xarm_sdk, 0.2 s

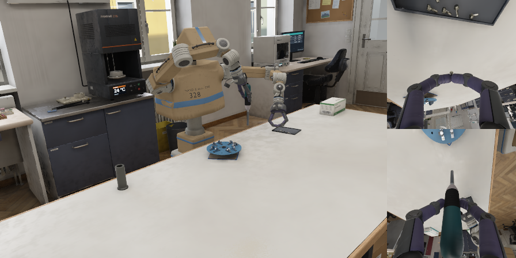R 452 10 268, 13 37 -92, -94 35 1, 24, tips 0 -19 145, 0 21 146. L 480 234 59, 31 -45 -84, 92 38 14, 0, tips 0 7 130, 0 -7 130. Base. Camera 1536 -1216 643, -75 59 -31, 63 77 -7
right.set_servo_cartesian([452.0, 10.1, 267.8, 179.3, 22.8, -110.8])
right.set_gripper_position(162)
right.move_thumb(0.0, -19.5, 145.5)
right.move_index(0.0, 21.1, 145.6)
left.set_servo_cartesian([479.9, 234.4, 58.6, 170.4, 32.1, 107.2])
left.set_gripper_position(0)
left.move_thumb(0.0, 6.9, 129.6)
left.move_index(0.0, -6.6, 130.3)
base.move(0.0, 0.0, 0.0)

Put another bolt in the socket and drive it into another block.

right.set_servo_cartesian([451.8, 10.1, 268.5, 179.3, 22.8, -110.8])
right.set_gripper_position(61)
right.move_thumb(0.0, 8.0, 132.3)
right.move_index(0.0, -19.8, 121.6)
left.set_servo_cartesian([475.5, 216.6, 60.5, 181.7, 38.3, 127.3])
left.move_thumb(0.0, 4.8, 128.1)
left.move_index(0.0, -2.4, 127.8)
base.move(0.0, -0.1, 0.0)
